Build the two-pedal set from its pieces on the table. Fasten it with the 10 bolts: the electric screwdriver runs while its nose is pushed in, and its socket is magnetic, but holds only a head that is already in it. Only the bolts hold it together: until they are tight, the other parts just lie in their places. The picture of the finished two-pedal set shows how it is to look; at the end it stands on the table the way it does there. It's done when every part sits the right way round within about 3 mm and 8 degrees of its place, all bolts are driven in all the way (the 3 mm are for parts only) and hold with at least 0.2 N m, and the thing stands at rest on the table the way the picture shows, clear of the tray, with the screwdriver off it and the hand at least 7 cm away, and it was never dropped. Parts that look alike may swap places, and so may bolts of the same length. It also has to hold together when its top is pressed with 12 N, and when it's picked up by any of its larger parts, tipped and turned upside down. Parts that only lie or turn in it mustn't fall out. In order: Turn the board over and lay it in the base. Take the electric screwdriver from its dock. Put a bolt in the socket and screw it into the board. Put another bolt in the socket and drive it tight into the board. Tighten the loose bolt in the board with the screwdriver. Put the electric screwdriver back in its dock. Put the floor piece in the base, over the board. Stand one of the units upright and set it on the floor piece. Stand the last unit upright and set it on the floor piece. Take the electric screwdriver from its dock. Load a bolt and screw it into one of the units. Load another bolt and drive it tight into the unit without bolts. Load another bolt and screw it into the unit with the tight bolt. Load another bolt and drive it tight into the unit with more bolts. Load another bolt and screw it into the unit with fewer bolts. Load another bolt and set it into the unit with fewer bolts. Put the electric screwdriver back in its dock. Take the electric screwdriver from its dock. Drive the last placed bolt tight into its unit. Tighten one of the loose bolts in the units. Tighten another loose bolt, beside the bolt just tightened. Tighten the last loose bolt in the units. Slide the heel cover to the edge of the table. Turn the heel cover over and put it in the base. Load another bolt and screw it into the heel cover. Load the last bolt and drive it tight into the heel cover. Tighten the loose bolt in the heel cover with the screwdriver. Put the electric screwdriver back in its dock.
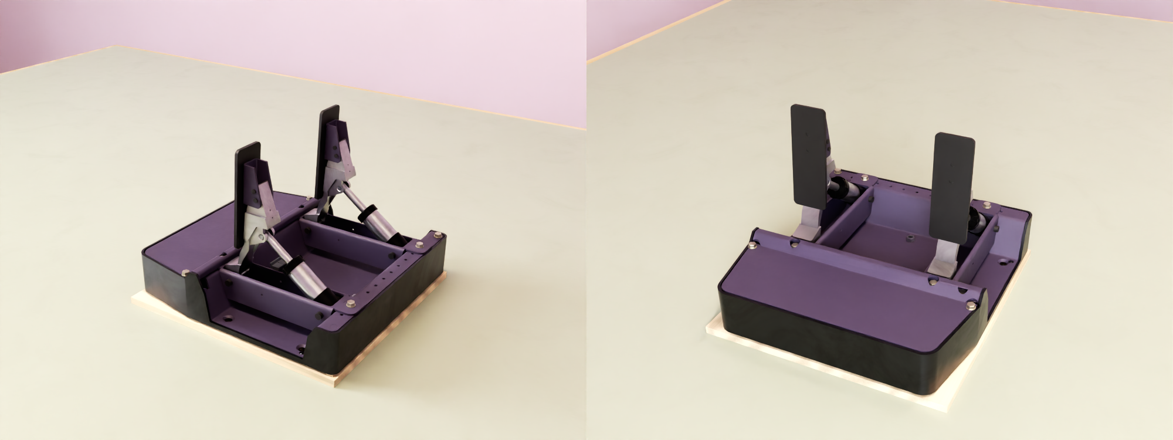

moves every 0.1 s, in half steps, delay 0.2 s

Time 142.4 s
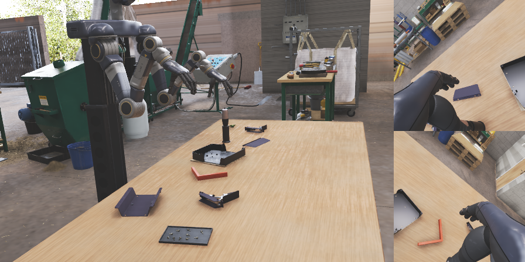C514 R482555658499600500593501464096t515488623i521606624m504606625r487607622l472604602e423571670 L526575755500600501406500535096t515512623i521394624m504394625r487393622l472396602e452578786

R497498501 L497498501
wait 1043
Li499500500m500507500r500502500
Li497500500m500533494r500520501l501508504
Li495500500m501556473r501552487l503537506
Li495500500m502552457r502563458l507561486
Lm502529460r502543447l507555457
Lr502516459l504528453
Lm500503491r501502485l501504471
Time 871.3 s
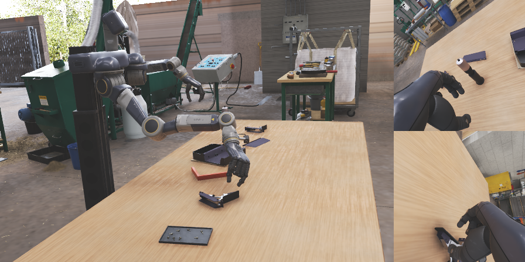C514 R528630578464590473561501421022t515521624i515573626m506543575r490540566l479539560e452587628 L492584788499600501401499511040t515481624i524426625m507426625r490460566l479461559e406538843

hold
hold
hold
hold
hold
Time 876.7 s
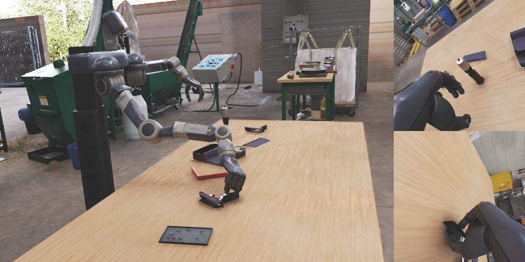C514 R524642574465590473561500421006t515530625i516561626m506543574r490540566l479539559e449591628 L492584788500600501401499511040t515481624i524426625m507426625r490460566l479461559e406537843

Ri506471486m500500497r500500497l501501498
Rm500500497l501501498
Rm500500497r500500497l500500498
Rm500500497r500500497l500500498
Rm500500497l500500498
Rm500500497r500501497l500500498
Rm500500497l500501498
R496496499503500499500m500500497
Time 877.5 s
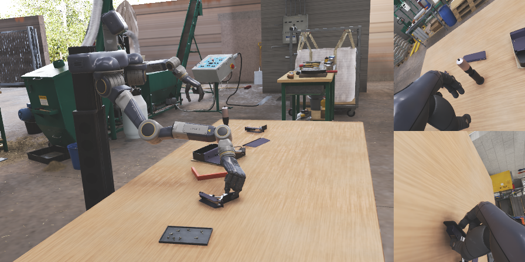C514 R524642574465590473561500421005t516532624i516560625m507544566r490541559l479540553e449591628 L492584788500600501401499511040t515481624i524426625m507426625r490460566l479461559e406537843

R493490495507500492500m500501498r500501499
R490482492512500483500l500501499
R487472489519500475500m500501499r499501499
R485466488524500468500r499501499
R481466487527500465500
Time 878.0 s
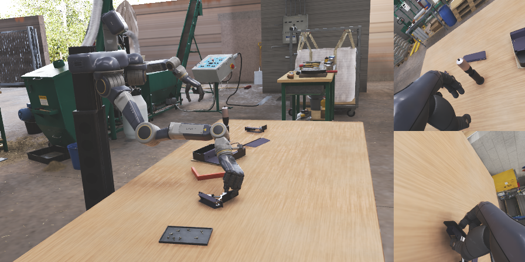C514 R523640573472594480561501421005t516532624i516560625m507545563r490542557l479541551e445593627 L492584788499600501401499511040t515481624i524426625m507426625r490460566l479461559e406537843

R479468486527500465500
R480470485524500466500t502529488
R479472482524500466500
R477472481526500467500
R473474480526500467500
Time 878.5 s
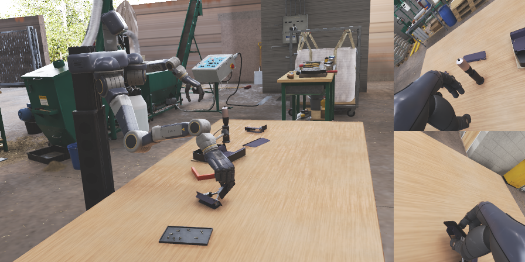C514 R520632571504600504561500421005t516532624i516560625m507545563r490543556l478542551e434599625 L492584788500600501401499511040t515481624i524426625m507426625r490460566l479461559e406537843

R471478479526500467500
R471482479527500465500
R469484479525500464500
R469486479525500464500
R467490478526500467500
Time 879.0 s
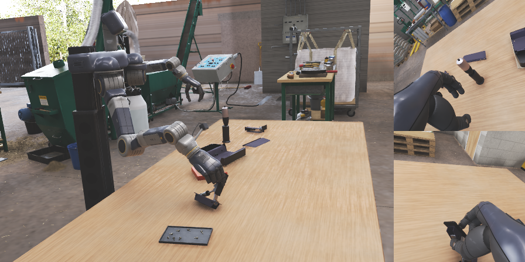C514 R513625566538588530561501421005t516532624i516560625m507545563r490543556l478542551e425603625 L492584788500600501401499511040t515481624i524426625m507426625r490460566l479461559e406537843

R467494478526500467500
R469500479524500466500
R469504479524500466500
R467506478526500467500
R470508481523500470500
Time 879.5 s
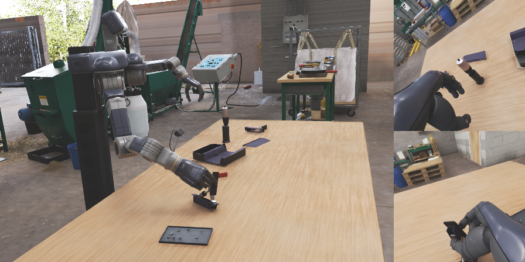C514 R507623561560565547561500421005t516532624i516560625m507545563r490543556l478542551e422604624 L492584788500600501401499511040t515481624i524426625m507426625r490460566l479461559e406537843

R479508486516500478500
R489506494509500486500
hold
R497502501
hold
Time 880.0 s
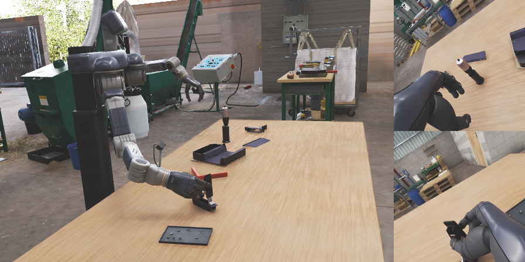C514 R502623557572542556561500421005t516532624i516560625m507545563r490543556l478542551e422602621 L492584788500600501401500511040t515481624i524426625m507426625r490460566l479461559e406537843

Rt501529488
hold
hold
hold
hold
hold
hold
hold
hold
hold
hold
hold
hold
hold
hold
hold
hold
hold
hold
hold
hold
hold
hold
hold
Rt500529488
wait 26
Rt499524490i505475489
Rt498520493i504478492
Rt499510497i502489497
Rt501500500i500499500
Rt500499500i499501499
Rt499498500i499502499
Rt499497500i499503500
Rt499493500i500506500m500500502r500499502l500499501
Ri500506500m500497504r501497503l501497503
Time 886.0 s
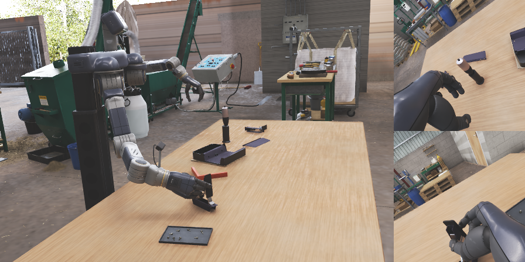C514 R502624557571543556561500421009t516529624i515563625m507545563r490543556l478542551e422602621 L492584788500600501401499511040t515481624i524426625m507426625r490460566l479461559e406537843

Rt499496500m500500505r500498506l501498505
Rm500500506r500499504l500499504
Rt500501500m500500506r500500503l500500502
Rt500494500i500507500m500500502r500500502l500500503
R498496499m499500502r500500502
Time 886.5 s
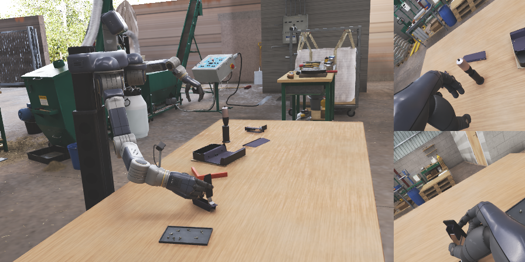C514 R502624557571543555561500421018t515523624i515570625m507544569r490540562l479539556e422602621 L492584788500600501401499511040t515481624i524426625m507426625r490460566l479461559e406537843

R489490494t500493500i500506500m499500502r500500502l500500503
R479482488m500500504r500500502
R474470485r500500502
R475462485r500500502l500500501
R481462489e488492485
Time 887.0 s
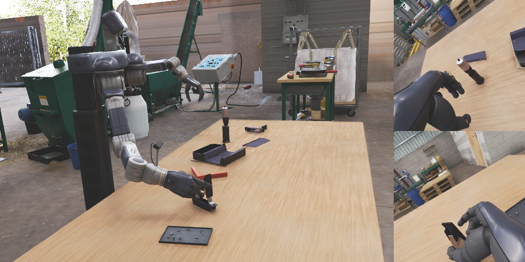C514 R500621555571543555561500421028t515517624i515577625m506544574r490540565l479539559e421602620 L492584788500600501401499511040t515481624i524426625m507426625r490460566l479461559e406537843

R488470492
R491480495
hold
hold
hold
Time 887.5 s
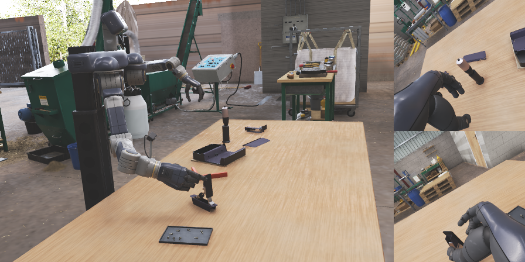C514 R496614552571543555561500421029t515516624i515577625m507544574r490540566l479539560e419600617 L492584788500600501401499511040t515481624i524426625m507426625r490460566l479461559e406537843

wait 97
Rt500498501i500504501m499500503
Rt500490502i503513502m499503520
Rt500480501i504519501m498524542
Rt500476498i506523498m500547544
Rt500481497i506515498m501558530
Ri505509497m502536510
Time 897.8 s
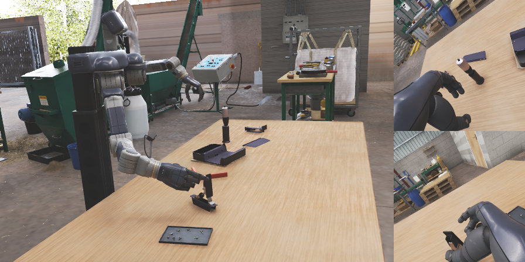C514 R496614552571543555561500421056t515502626i518593627m505554606r490540566l479539560e419600617 L492584788500600501401499511040t515481624i524426625m507426625r490460566l479461559e406537843

Rm501521501
hold
hold
hold
hold
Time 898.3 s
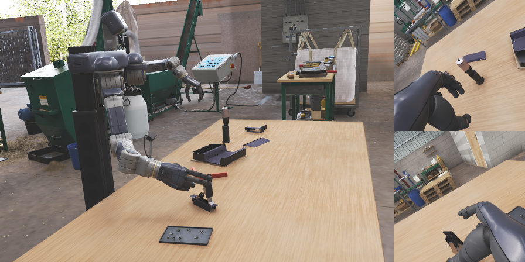C514 R496614552571543555561500421096t515488623i524601626m506606625r490540566l479539560e419600617 L492584788500600501401499511040t515481624i524426625m507426625r490460566l479461559e406537843

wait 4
R499496502502502501500t500509502i500499500m500496500
R498490506502510507500t500510502i500498500m500495500
R497484509502520513500t500513501i500495499m500491500
R496478518502532520500t500512500i500495499m500488500
R496476524502542524500t500510499m500488500
R497478527504548527500t500511500i500492499m500488500
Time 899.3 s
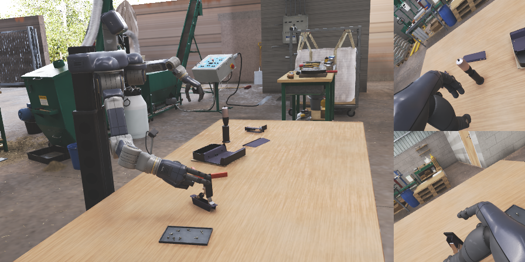C514 R496612553574547548552505415082t515499625i523595627m506599625r490540566l479539560e417605624 L492584788500600501401499511040t515481624i524426625m507426625r490460566l479461559e406537843

R499482527505552529500t500513500i500490499m500488500
R500488525505552529500t500506500i501490500m500488500
R500494525504552531500t500503500i501488500m500490500
R500498525504550531500t500502500i500495500m500495500
R500500523505550529500i500495500m500497500
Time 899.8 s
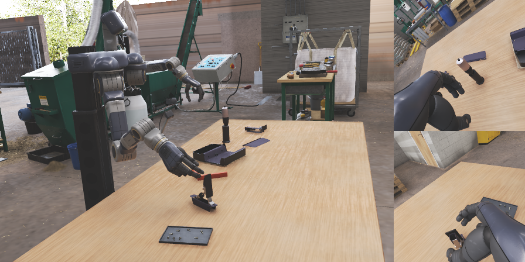C514 R495608559573567515505516401051t515515624i524582625m506580625r490540566l479539560e418611635 L492584788500600501401499511040t515481624i524426625m507426625r490460566l479461559e406537843

R501504522504552531500t500503500i500498500
R503508522505554534500m500498500
R505514523506552532500t500509499i499494499m500495499r500500498l500500498
R504520520504550531500t501515497i499491499m500492498r500500497l501500497
R504526520505548529500t500499500i500501500m500502500r500500501l501500500
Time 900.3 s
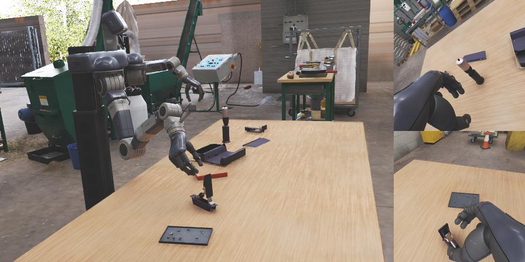C514 R495610563554583488459514410043t515517624i524576625m506575625r490540566l479539560e427608635 L492584788500600501401500511040t515481624i524426625m507426625r490460566l479461559e406537843

R504532518504544527500t500494501r500500502e549468485
R506542508504532520500r500500502l500500502
R505548498502518511500i500502500
R505544493501508504500
R505532491
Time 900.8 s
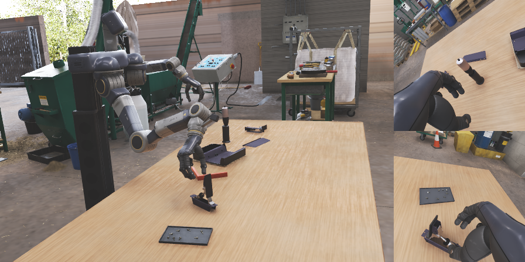C514 R495618567524594474424502435041t515519624i524575625m506575625r490540566l479539559e439601632 L492584788500600501401500511040t515481624i524426625m507426625r490460566l479461559e406538843

R502516494
hold
hold
hold
hold
hold
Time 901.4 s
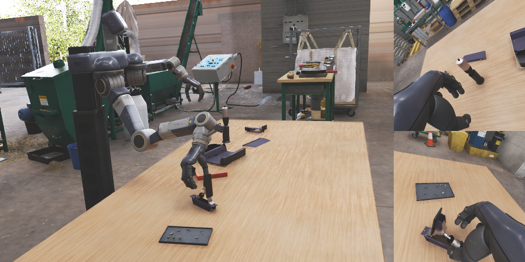C514 R496626566521594474422500438042t515518625i524575625m506576625r490540566l479539560e440600633 L492584788500600501401499511040t515481624i524426625m507426625r490460566l479461559e406537843

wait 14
R498500499
R499510497
R502520494
R504530489
R506536487
R506538487
R506536489
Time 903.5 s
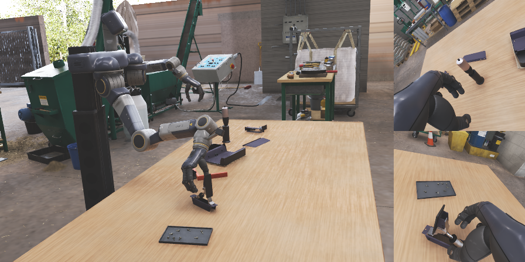C514 R497630565521594474422500438042t515518625i524575625m506576625r490540566l479539560e441600633 L492584788500600501401500511040t515481624i524426625m507426625r490460566l479461559e406537843

R506534489
R505532491
R505524493
R502516494
hold
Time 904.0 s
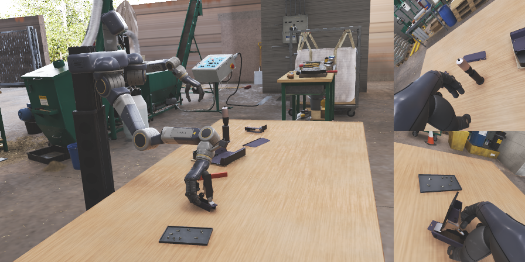C514 R499641561521594474422500438042t515518625i524575625m506576625r490540566l479539560e442599632 L492584788500600501401500511040t515481624i524426625m507426625r490460566l479461559e406538843

R498502499
hold
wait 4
Rt500503500i500499500m500499500
Rt500506500i500496500m500495500
Rt500506500
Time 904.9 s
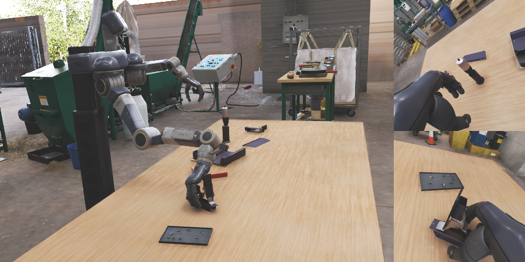C514 R500642561521594474422500438042t515518625i524575625m506576625r490540565l479539560e442598632 L492584788500600501401500511040t515481624i524426625m507426625r490460566l479461559e406537843

Rt500505500i500496500m500495500
Rt500505500i500496500m500495500
Rt500504500i500496500
Rt500505500i500496500m500496500
Rt499500500i500496500m500495500
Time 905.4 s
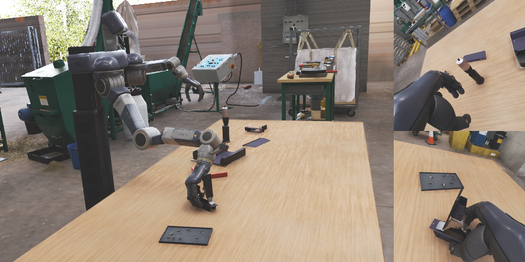C514 R500642561521594474422500438027t515526625i524569625m506568625r490540565l479539560e442598632 L492584788500600501401500511040t515481624i524426625m507426625r490460566l479461559e406537843

Ri500496500
Ri500496500m500501500
Rt500505499i500499500m500499499
R500502500t501512497i499497499m500496498r500501499l500500499
Rt502518495i499494498m500492497r500500497l500500497
Rt502519494i499492497m500491497r500500497
Rt502518495r500500497
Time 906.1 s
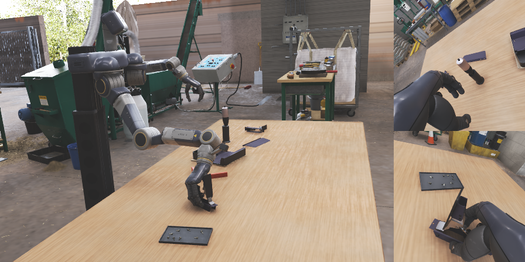C514 R500642561521594474422500438022t515528624i523565625m506565625r490541564l479539558e443598632 L492584788500600501401500511040t515481624i524426625m507426625r490460566l479461559e406537843

Rr500500497l501501498
Rl501501498
Rr500500497l501501498
Rl500500498
Rr500501497l500500498
Rl500500498
Rr500501498l500501498
hold
Rr499501499l500501499
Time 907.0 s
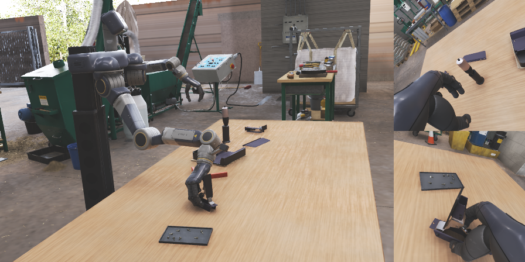C514 R500642561521594474422500438021t515528624i524565625m507565625r490541557l479541552e443598632 L492584788500600501401499511040t515481624i524426625m507426625r490460566l479461559e406537843

hold
Rr500501499
Rr500501499
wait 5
Rt502517495i499493498
hold
hold
hold
R498498499
R498488499
R498474499
R499456502502498501500
R499446508504494501500
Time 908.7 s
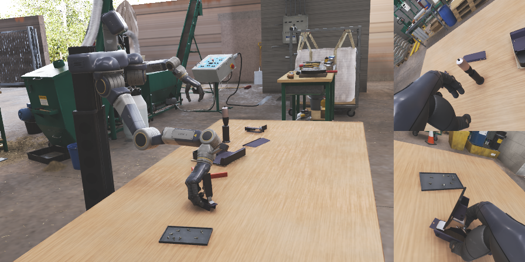C514 R500641561521594474422500438021t515528624i524565625m507565625r490543556l478542551e442598632 L492584788500600501401499511040t515481624i524426625m507426625r490460566l479461559e406538843

R501458522509486503500
R503476535515476505500
R505488546521468507500
R509492554525462507500
R509494558525460507500
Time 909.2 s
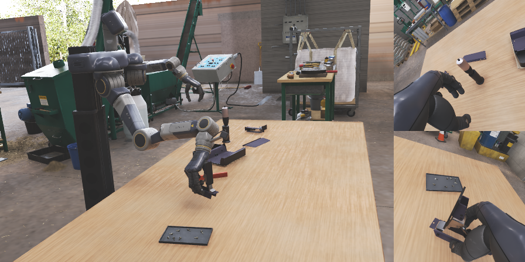C514 R501631568521597488434505425021t515528624i524565625m507565625r490543556l478542551e441600633 L492584788500600501401499511040t515481624i524426625m507426625r490460566l479461559e406537843

R507494560525460508500
R508494558523458508500
R508494556521458505500e492504499
R508494556522456503500
R509494554520456503500
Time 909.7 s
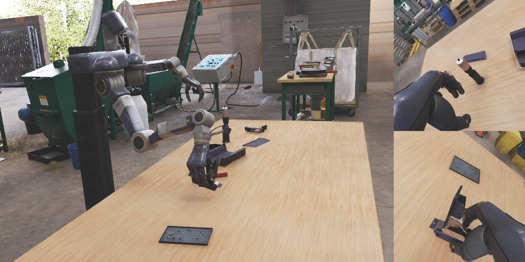C514 R503631584514598514462518409021t516528624i524565625m507565625r490543556l478542551e440602635 L492584788500600501401499511040t515481624i524426625m507426625r490460566l479461559e406537843

R511496555518456502500
R510496556518454502500i499492498
R508494558517454500500
R508494558517456500500
R509496558517456500500t500516496
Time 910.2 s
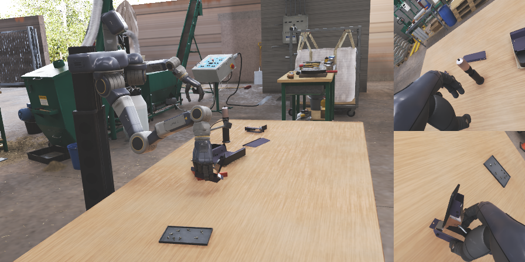C514 R506630602499593536505536407021t516529624i524566625m507565625r490543556l478542551e438604636 L492584788499600501401499511040t515481624i524426625m507426625r490460566l479461559e406537843

R512496557517454500500
R510494556517454500500
R508494556515456499500t500516495
R508494556514456496500
R508494556513454494500
